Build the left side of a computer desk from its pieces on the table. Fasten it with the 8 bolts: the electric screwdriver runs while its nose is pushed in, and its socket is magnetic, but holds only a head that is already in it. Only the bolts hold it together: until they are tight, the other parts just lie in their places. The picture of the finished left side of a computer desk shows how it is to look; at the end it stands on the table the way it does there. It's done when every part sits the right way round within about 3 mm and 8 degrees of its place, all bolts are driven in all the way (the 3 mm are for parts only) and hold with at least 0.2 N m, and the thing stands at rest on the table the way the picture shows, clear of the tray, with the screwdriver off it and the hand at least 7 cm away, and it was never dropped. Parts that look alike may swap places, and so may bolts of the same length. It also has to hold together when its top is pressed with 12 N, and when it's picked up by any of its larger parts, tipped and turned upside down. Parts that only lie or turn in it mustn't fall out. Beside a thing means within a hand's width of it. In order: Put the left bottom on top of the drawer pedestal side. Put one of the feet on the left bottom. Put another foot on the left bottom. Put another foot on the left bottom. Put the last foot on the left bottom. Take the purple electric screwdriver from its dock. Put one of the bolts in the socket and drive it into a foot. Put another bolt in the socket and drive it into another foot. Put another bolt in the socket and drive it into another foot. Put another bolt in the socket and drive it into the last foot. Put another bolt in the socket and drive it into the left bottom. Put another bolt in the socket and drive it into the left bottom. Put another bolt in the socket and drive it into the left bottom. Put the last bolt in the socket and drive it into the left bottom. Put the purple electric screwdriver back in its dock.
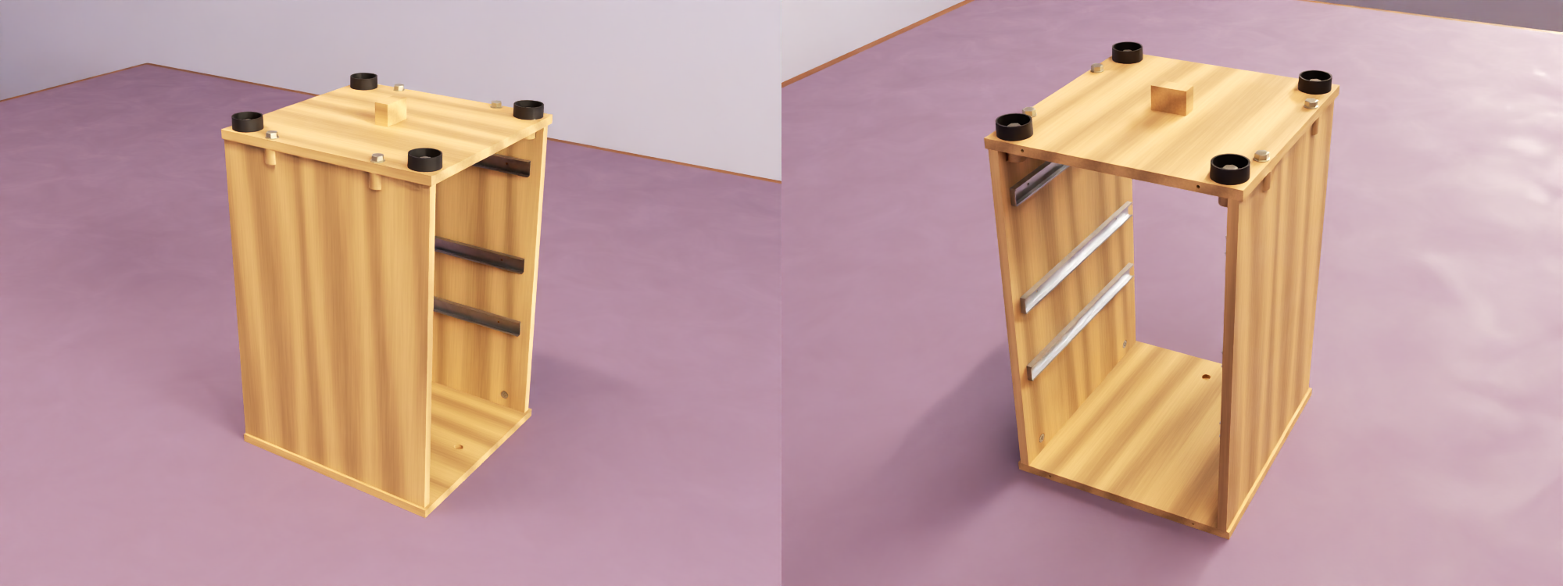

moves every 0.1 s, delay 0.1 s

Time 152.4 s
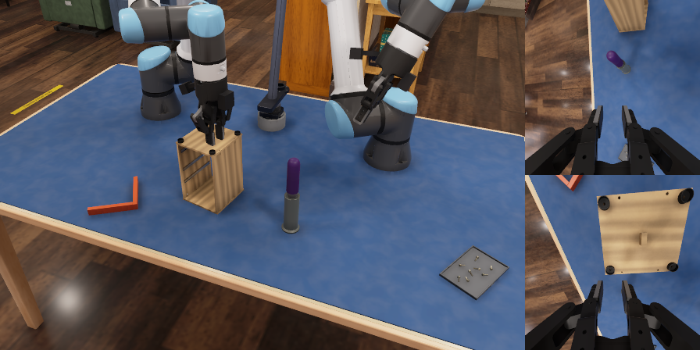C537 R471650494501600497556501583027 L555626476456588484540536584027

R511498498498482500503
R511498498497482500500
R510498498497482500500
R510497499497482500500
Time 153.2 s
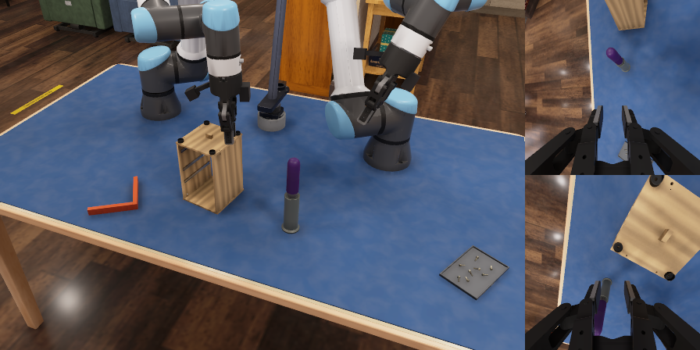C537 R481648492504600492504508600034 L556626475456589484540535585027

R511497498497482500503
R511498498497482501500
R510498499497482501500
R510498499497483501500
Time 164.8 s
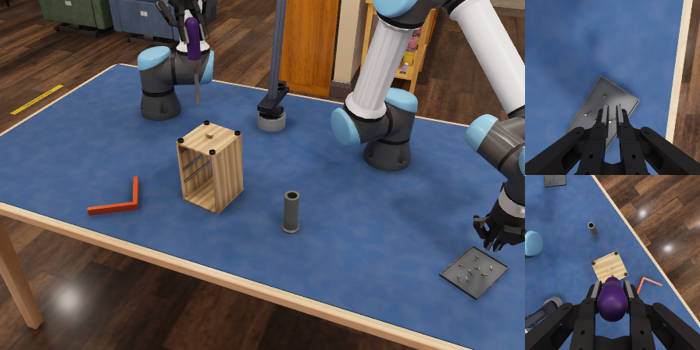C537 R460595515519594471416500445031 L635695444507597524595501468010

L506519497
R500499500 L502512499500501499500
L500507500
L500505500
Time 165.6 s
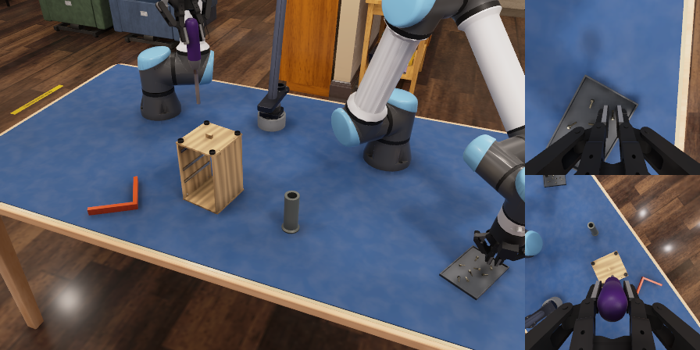C537 R460595514519594471416500445031 L637704443509597524593500464010

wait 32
L500501500
hold
L501501501
L501502501
L500503500
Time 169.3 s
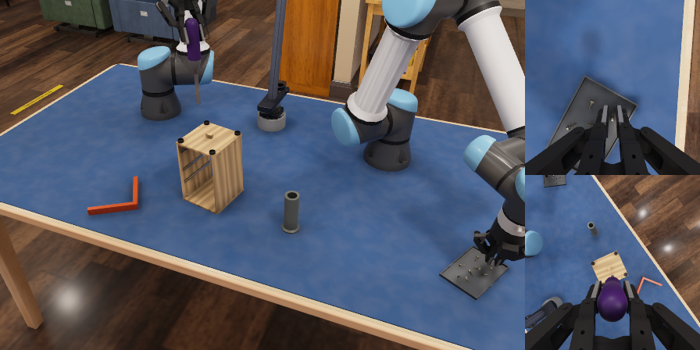C537 R460595514519594471416500445031 L638705443509597524593500464010

L500503500
L500503500
L500504500
L500504500
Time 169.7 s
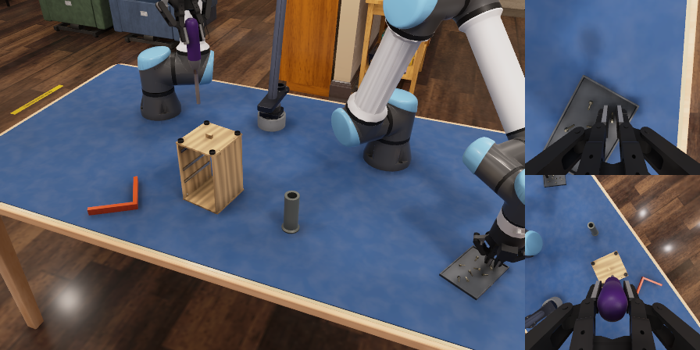C537 R460595514519594471416500445031 L638706443509597524593500464010

L500503500
L500500500
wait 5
L500500500500500500495
L500501500500500500495
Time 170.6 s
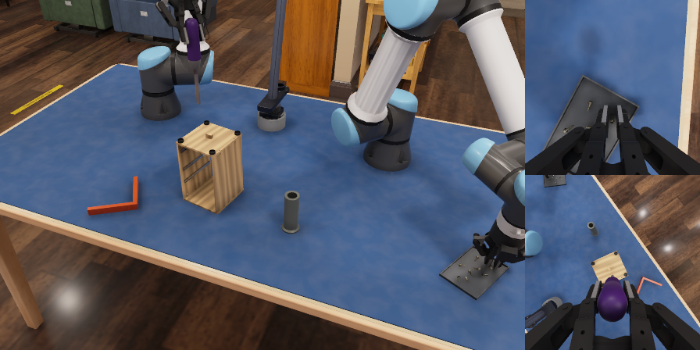C537 R460595514519594471416500445031 L638706443509597524593500464010

L499501500500500500494
hold
hold
hold
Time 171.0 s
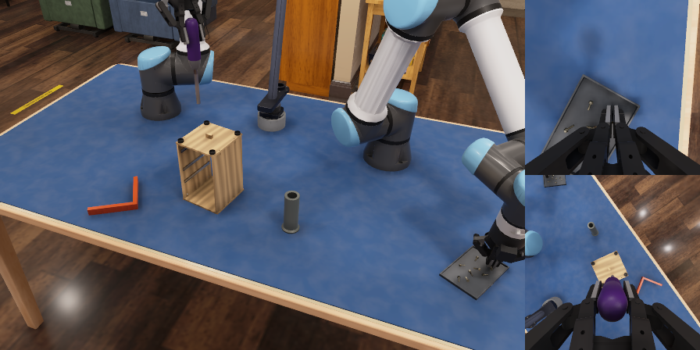C537 R460595514519594471416500445031 L638706443509597524593500464002

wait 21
R503497499 L500497501
R507494497 L499489501
R508497496500501500500 L491481503500502503500
R506507497 L478476509501506506500
R504512499 L467476514502509509500
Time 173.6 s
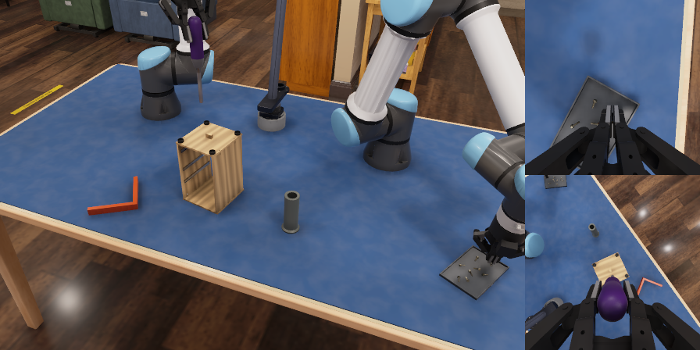C537 R462594513519594471416500446031 L635701444507597524592503461002

R502511500 L458480516502510512500
R500506500 L454484518502511513500
R499503500 L453485519502512514500
R500502500 L452484519501512514500
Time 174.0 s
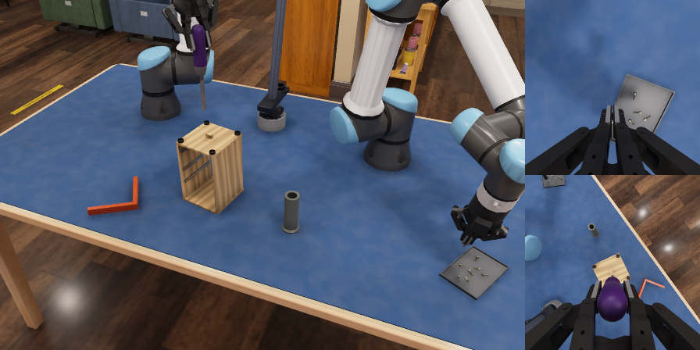C537 R463599513519594471416501446031 L616692452495596526583518447002

R500501500 L452483518501511514500
R500500500 L452484519500511515500
L453485519500511515500
L454485518499511515500
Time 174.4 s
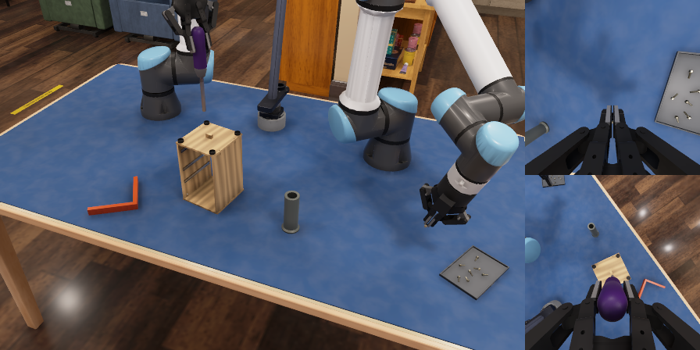C537 R463600513519594471416501446031 L598686459482594528569532435002

L453484518499511515500
L452483519498511515500
L453484519497511514500
L453484519497510515500
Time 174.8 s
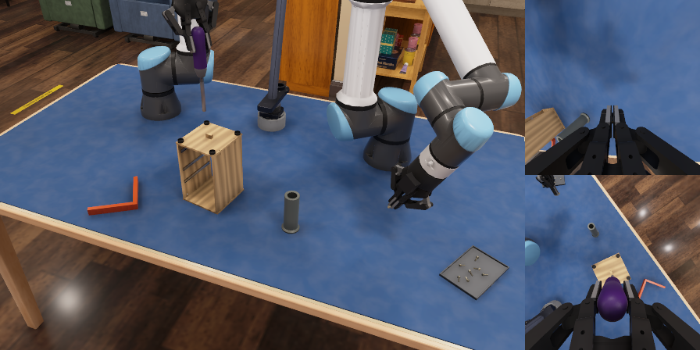C537 R463600513519594471416501446031 L577679468468590530550543424002

L453483518497510515500
L453483518496510515500
L453484518496510515500
L453484519496510515500
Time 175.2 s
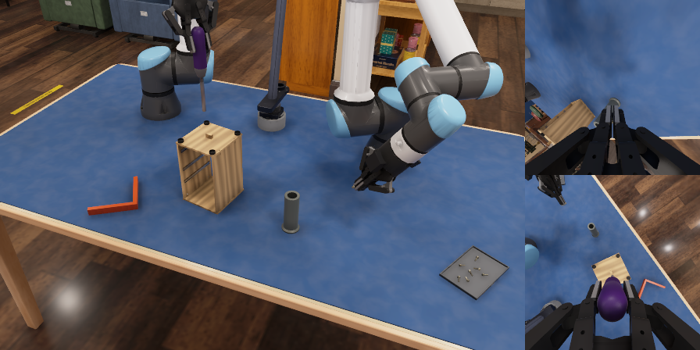C537 R463600513519594471416501446031 L554671477453583531525546415002

L452483519495509515500
L453483519494509515500
L453485518494509516500
L453485518494508516500
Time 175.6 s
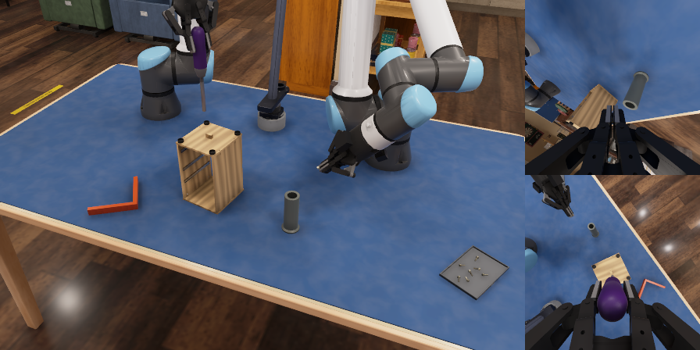C537 R463600513519594471416501446031 L536665484443576532505543410002

L453484518494508515500
L454484518493507515500
L453484518493507515500
L453483518492507516500
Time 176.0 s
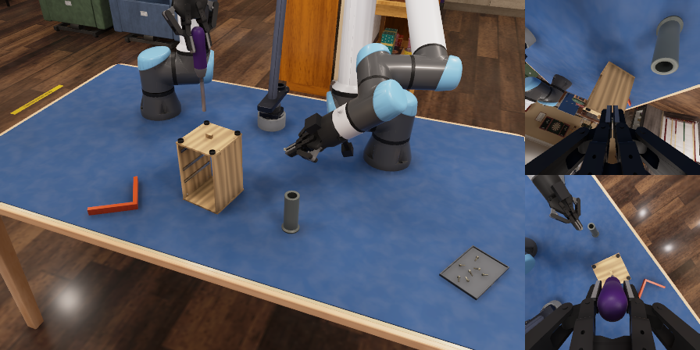C537 R463600513519594471416500446031 L513657494431564534483531406002

L453483519492506516500
L453483519492505515500
L453485518492505515500
L455490517492504513500
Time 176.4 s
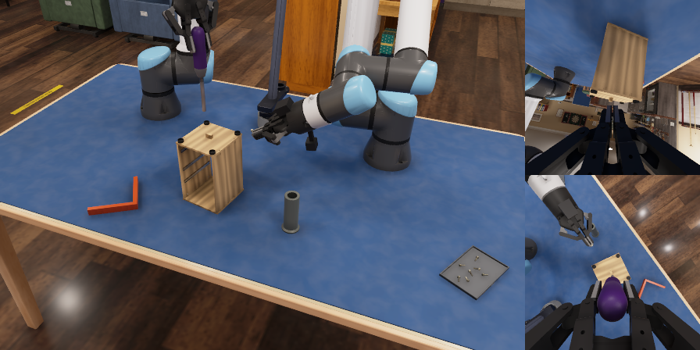C537 R463600513519594471416500446031 L495651501423554534470517406002

L456496517494503511500
L461502516496502509500
L466509514497501506500
L473511512498500504500
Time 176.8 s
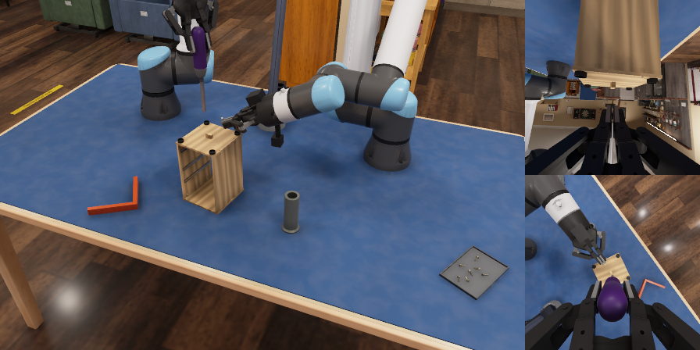C537 R463600513519594471416500446031 L474649509417545534463502407002

L481511508
L488509504
L493506502
L496503501
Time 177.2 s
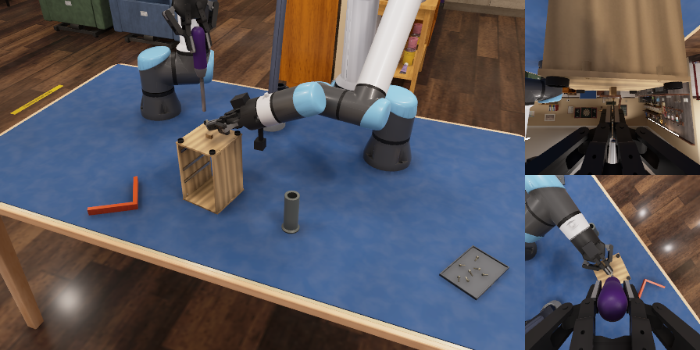C537 R463600513519594471416500446031 L467653512416543534463500407002

hold
hold
hold
hold
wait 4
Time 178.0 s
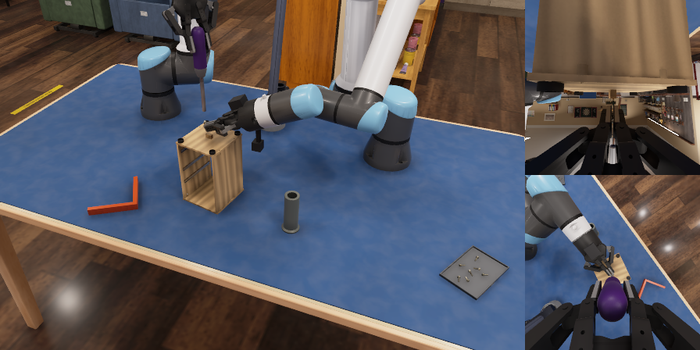C537 R463600513519594471416501446031 L466654512416543534463500407002

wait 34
R500501500500501500500
R500504501500503500500
R500508501500506500500
R500511500500508500500
R500511500500508500500
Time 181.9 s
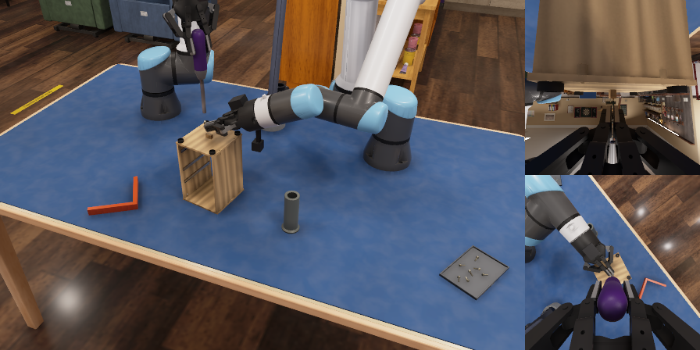C537 R463602513517594470412501452031 L466654512416543534463500407002

R499509500500507500500
R499506500500505500500
R500503501 L500499500
R500501501500501500500
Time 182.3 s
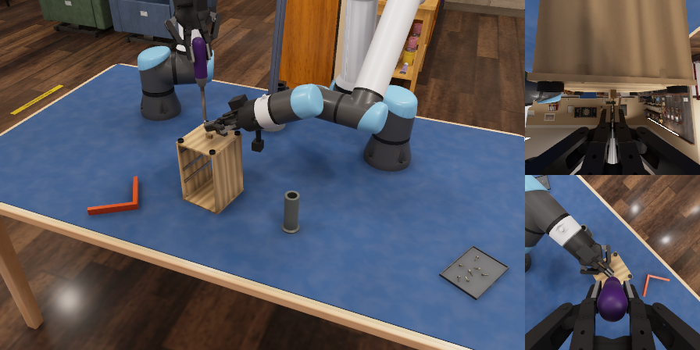C537 R463606513515594468408501460031 L466654512416543534463500407002

R500501500500501500500
hold
hold
hold
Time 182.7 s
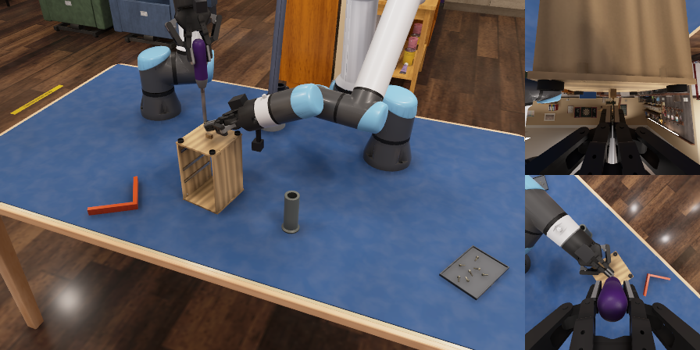C537 R463607513514594468408501461031 L466653512416543534463500407002

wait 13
R500501500
R500503500
hold
hold
hold
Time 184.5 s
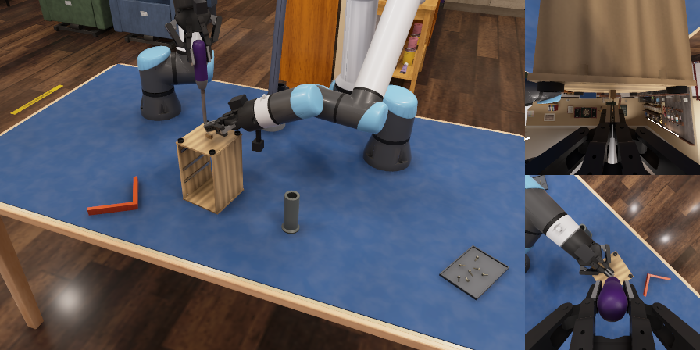C537 R463607513514594468408501461031 L466654512416543534463500407002

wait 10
R500500500
R499498500
hold
R500500500
R500501500
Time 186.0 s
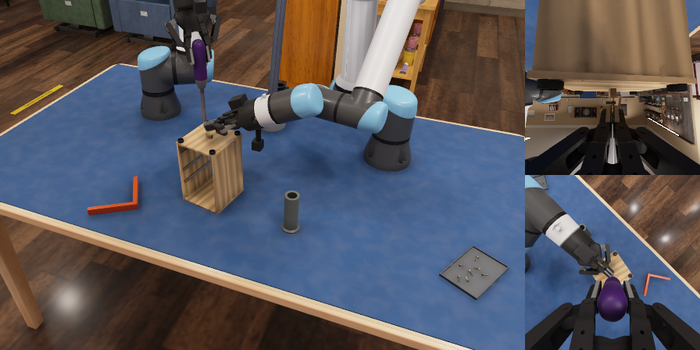C537 R463607513514594468408501461031 L466653512416543534463500407002

hold
hold
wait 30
L500501500500500500514
L500501500500500500504
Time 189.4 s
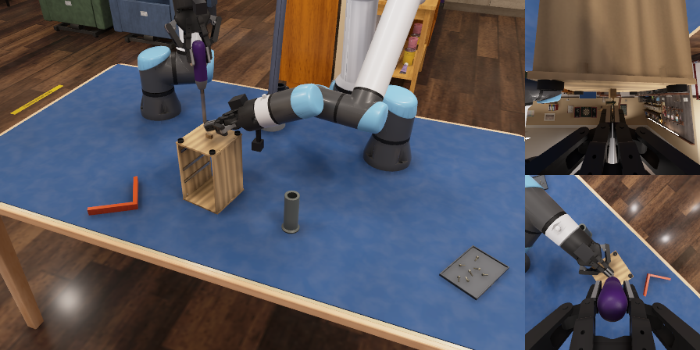C537 R463608513514594468408501461031 L466653512416543534463500407003

L500500500
R503495501 L505496498
R507490502 L513492495
R519492504 L524491491501499498500
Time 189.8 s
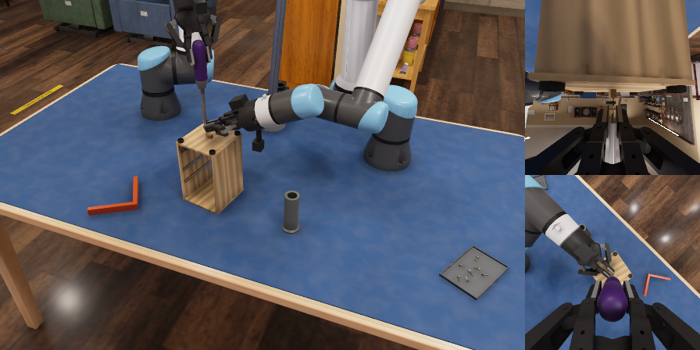C537 R464606513514594468408501461031 L468652512416543534463500407010

R532499506 L535491486501498496500
R537507507 L543498482502497493500
R535512506 L548506482503495490500
R525513504 L548511482504494489500
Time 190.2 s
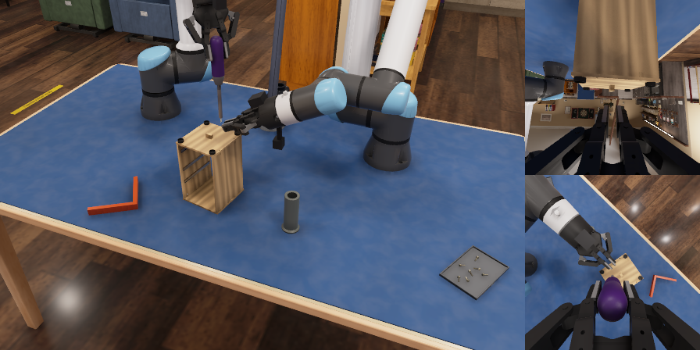C537 R477607516514594468408500461031 L484651505418547531467505406010

R515511503 L547514482504494488500
R507509502 L547515481503494487500
R504507501 L549515481503493487500
R502506501 L549516481503492488500
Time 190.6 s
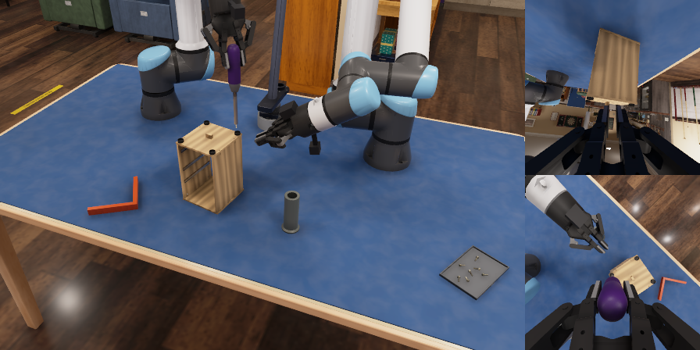C537 R483612517514594468408501461031 L505656497423559526479514403010

R501503500 L548516481503492488500
R500501500 L548515481503492488500
R500502501 L548515480503492488500
L548515481502492488500
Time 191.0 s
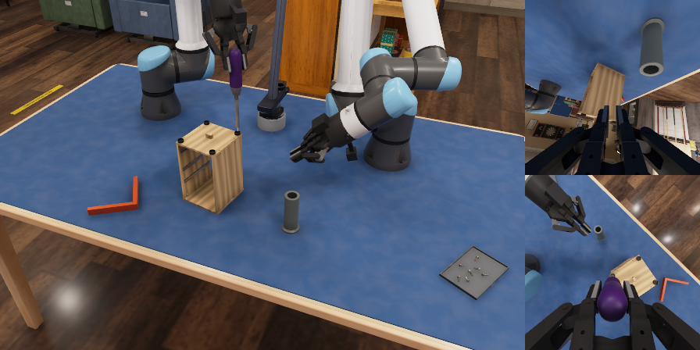C537 R484614517514594468408501461031 L523662489429568520492520402010

R500501500 L549515481502491489500
L549515481502490489500
R500501500 L549515481501490489500
L547515481501490489500
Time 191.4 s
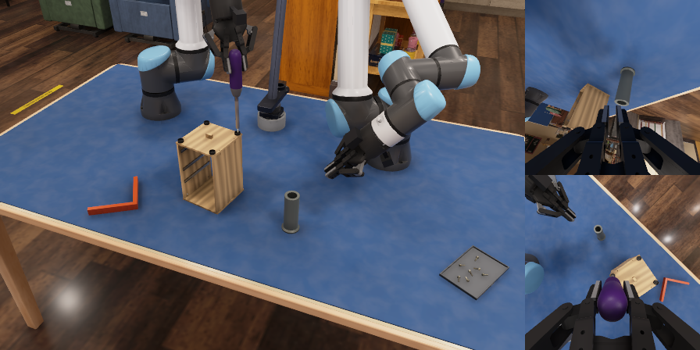C537 R484615517514594468408501461031 L545669481438577513509524403010

L547515480501490489500
L548515480500490490500
L549515480500489490500
L549515481500489490500
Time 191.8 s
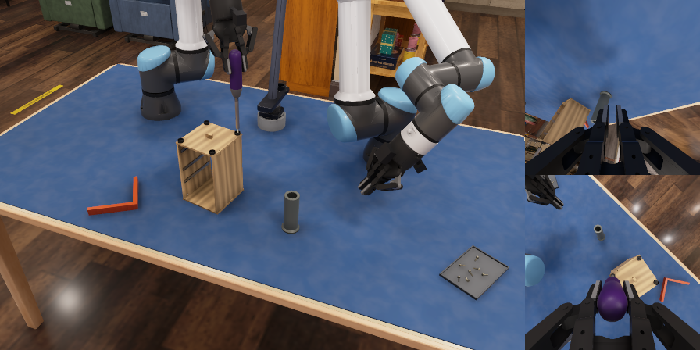C537 R484615517514594468408501461031 L566675473448585505527522406010

L549515480500489491500
L549514480499489491500
L549515480499488491500
L549515480498488491500
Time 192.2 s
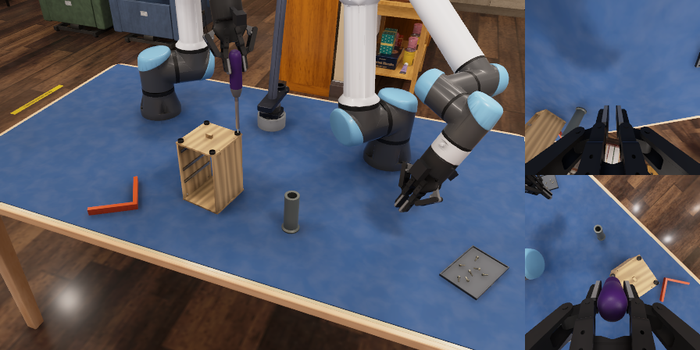C537 R484615517514594468408501461031 L590682463460591497546517413010

L550516480498488491500
L550516480498488492500
L549515480497488492500
L547517481497489492500
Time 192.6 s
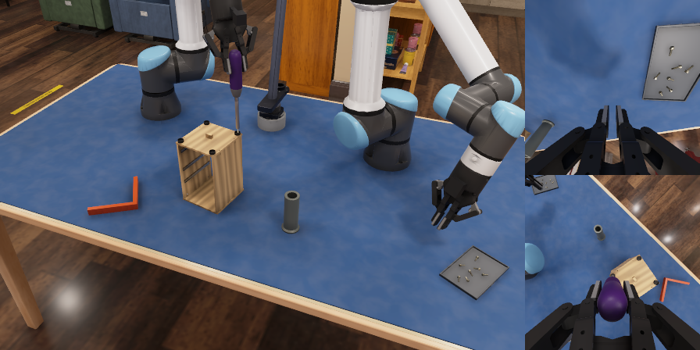C537 R484615517514594468408501461031 L611689455471595489562510422010

L543519483497489493500
L534522487497491495500
L522524491497494496500
L511521495
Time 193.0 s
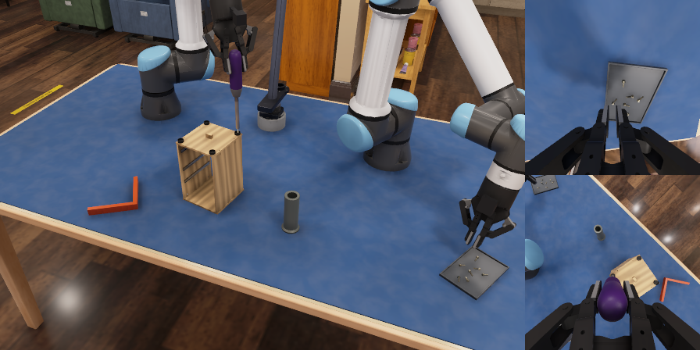C537 R484615517514594468408501461031 L626696449480596483572503431010

L504515498
L501509499
L500506499
L499504499
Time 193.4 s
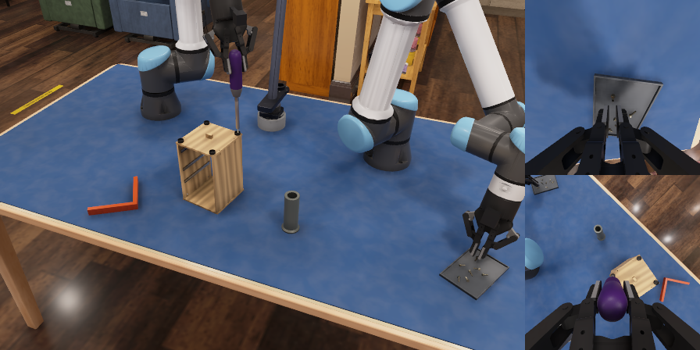C537 R484615517514594468408501461031 L629703447482596481574500433010

L500503500
hold
hold
hold
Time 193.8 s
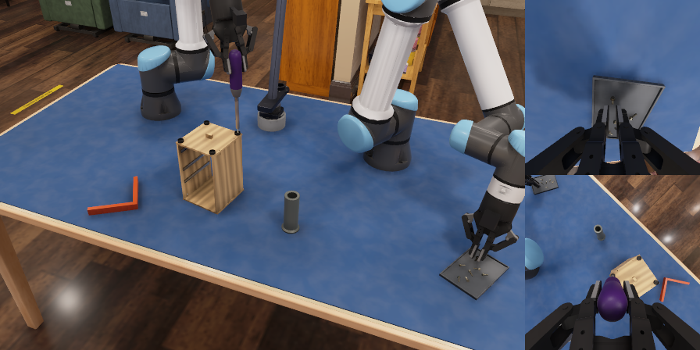C537 R484615517514594468408501461031 L629704447482596481574500433010

hold
hold
hold
hold
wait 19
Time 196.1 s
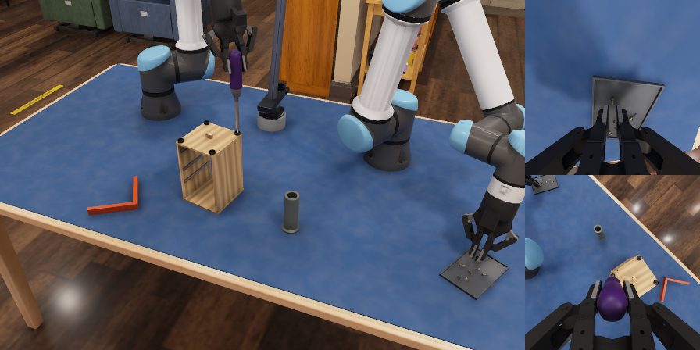C537 R484615517514594468408501461031 L629704447482596481574500433010

hold
R499500500
R499501500
R499502500
R500502500
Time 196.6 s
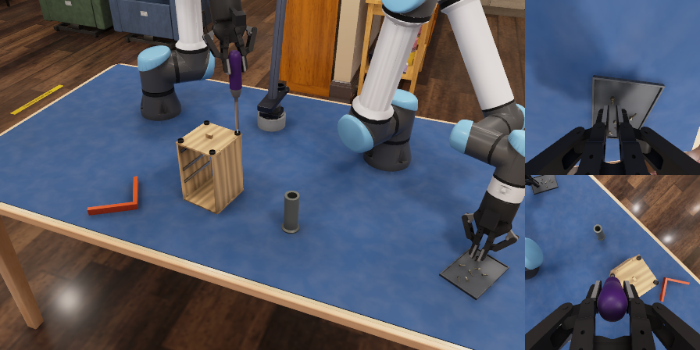C537 R484616517514594468408501461031 L629704447482596481574500433010

R500502500
R500502500
R500501500
hold
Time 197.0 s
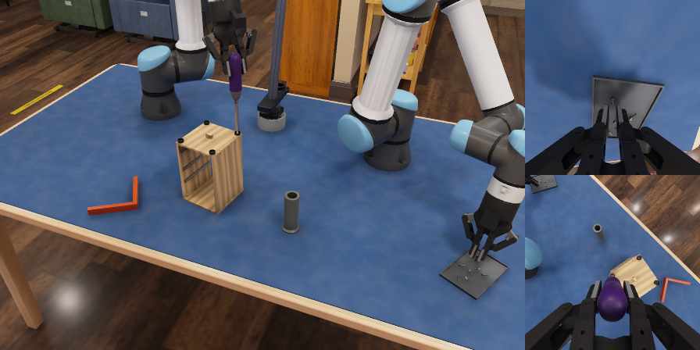C537 R483617517514594468408501461031 L629704447482596481574500433010

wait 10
R499500500
R499501500
R500501500
R500501500
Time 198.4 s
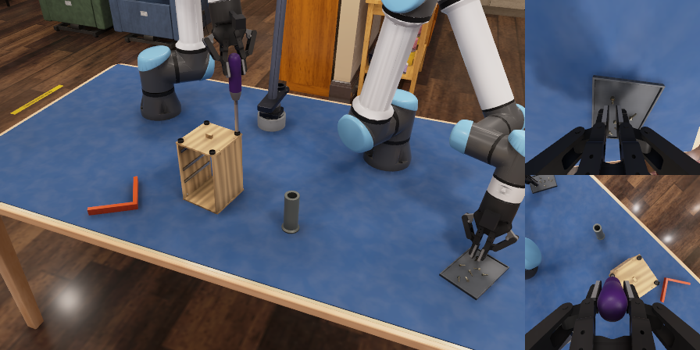C537 R483617517514594468408501461031 L629704447482596481574500433010

R500502500
R500502500
hold
hold
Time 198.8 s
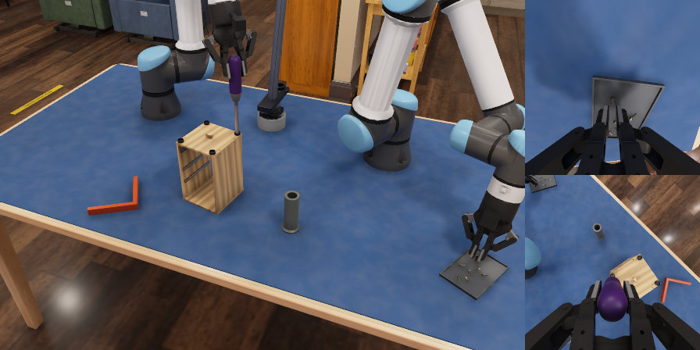C537 R483618517514594468408501461031 L629704447482596481574500433010

hold
hold
hold
hold
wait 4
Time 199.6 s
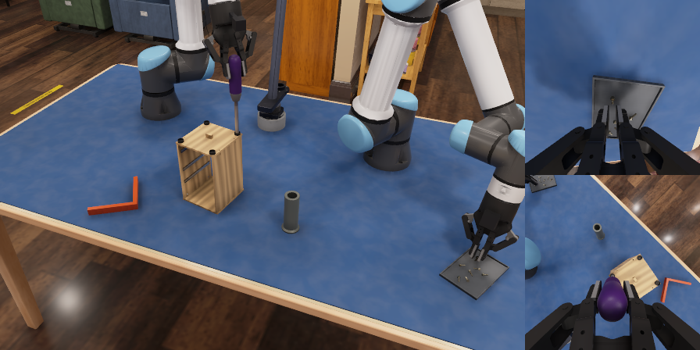C537 R483618517514594468408501461031 L629704447482596481574500433010

hold
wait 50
L500501499
hold
L499502500
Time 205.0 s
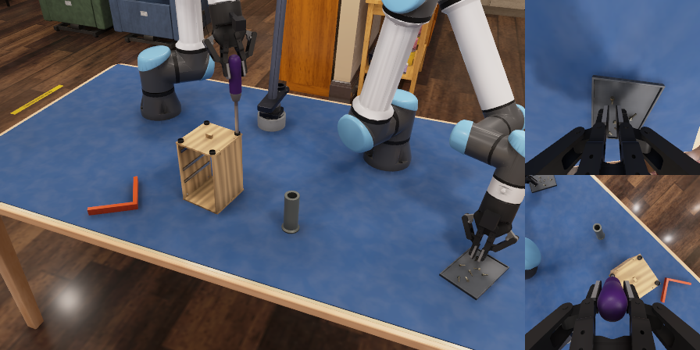C537 R483618517514594468408501461031 L629704447482597481574500433010

L499502500
L500503500
L501503500
L500503500
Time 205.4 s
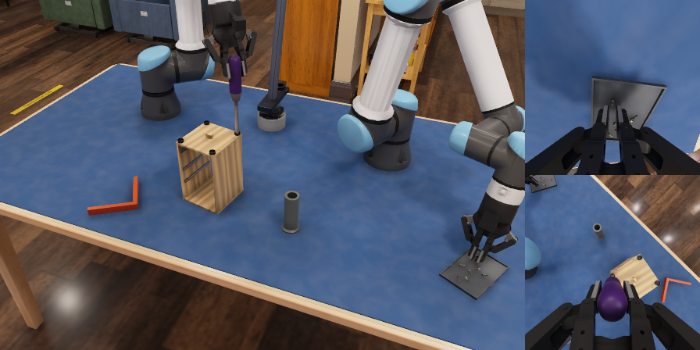C537 R483618517514594468408501461031 L629705447482597481574500433010

L500503500
L500503500
L500503500
R500499500 L500500500
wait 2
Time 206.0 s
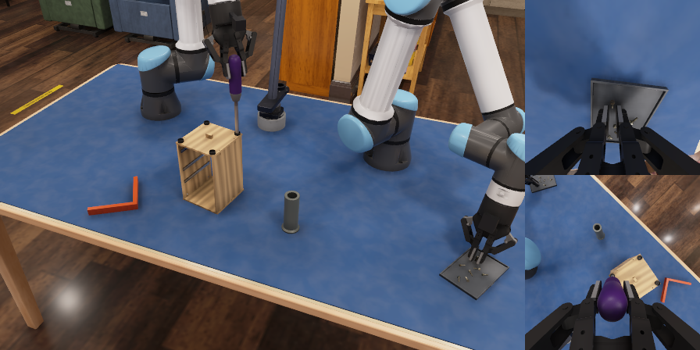C537 R483618517514594468408501461031 L629706447482597481574500433010

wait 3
L500500500500500500495
L500501500500500500495
hold
hold
